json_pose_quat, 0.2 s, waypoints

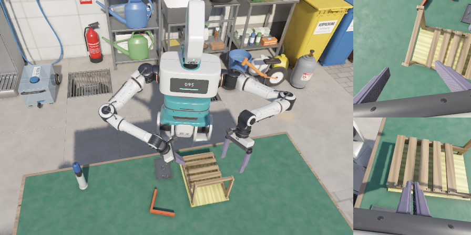R 377 -8 103, -13 58 -80, 97 24 2, 6. L 489 234 280, 29 -12 -95, -77 -62 -16, 116. Base. Camera 1306 -53 1395, -71 0 -71, -5 100 4
{"right": {"position": [0.377, -0.008, 0.103], "rotation": [0.241, -0.582, -0.750, -0.200], "gripper": 0.006}, "left": {"position": [0.489, 0.234, 0.280], "rotation": [0.011, -0.885, 0.438, -0.158], "gripper": 0.116}, "base": [0.000, 0.000, 0.000]}

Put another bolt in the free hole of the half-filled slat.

{"right": {"position": [0.376, -0.006, 0.091], "rotation": [0.256, -0.584, -0.743, -0.203], "gripper": 0.000}}
